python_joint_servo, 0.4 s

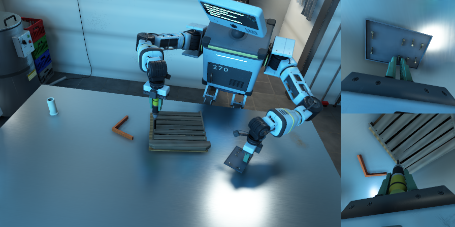R joints 129 39 -94 79 97 -93 41, 597 -259 196, 0 0 -100, 0 100 0, 32. L joints 98 37 -77 86 73 -89 123, 566 220 19, 0 0 -100, -97 25 0, 11. Torso joints 370. Base. Camera 1493 109 937, -74 -24 -63, -36 93 7
right.servo_j([2.251, 0.672, -1.638, 1.385, 1.688, -1.629, 0.708])
right.gripper.move(0.032)
left.servo_j([1.712, 0.639, -1.338, 1.501, 1.277, -1.552, 2.144])
left.gripper.move(0.011)
torso.move(0.370)
base.move(0.000, 0.000, 0.000)

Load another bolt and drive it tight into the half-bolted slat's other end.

right.servo_j([2.245, 0.672, -1.639, 1.386, 1.683, -1.625, 0.709])
right.gripper.move(0.015)
left.servo_j([1.704, 0.639, -1.341, 1.502, 1.263, -1.541, 2.148])
